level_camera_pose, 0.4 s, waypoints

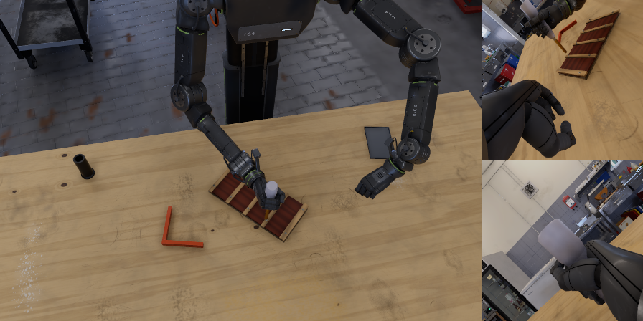R 142 1005 519, 93 -6 -35, -36 -13 -92, 0, tips 30 55 86, 17 30 59, 5 29 59, -7 26 56, -18 25 54. L 399 1075 594, 0 100 0, 90 0 43, 4, tips 15 -27 90, 15 -52 92, 5 -36 62, -9 -34 56, -18 -33 50. Base. Camera 1200, 1 84 55, 100 -1 0
R536751380593494465464487408000t500500500i500500500m500500500r500500500l500500500 L600769398500600500590500543004t500500500i500500500m500500500r500500500l500500500 B500500500

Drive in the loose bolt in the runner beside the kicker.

R535752380593494465464487408000t499505496i501509487m499509488r498511487l499508485 L600769399500600500590500543005
